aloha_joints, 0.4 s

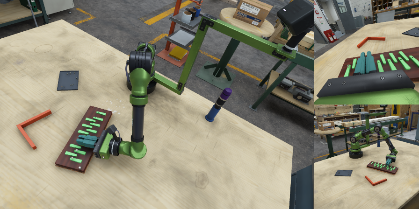R joints -27 59 8 91 -117 112 -65, 465 47 821, 36 -92 -17, -93 -36 0, 6. Camera 654 378 1460, -62 -24 -74, -53 83 18
[-0.469, 1.031, 0.132, 1.591, -2.034, 1.952, -1.131, 0.06]

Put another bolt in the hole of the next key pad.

[-0.469, 1.042, 0.132, 1.586, -2.034, 1.950, -1.124, 0.00]
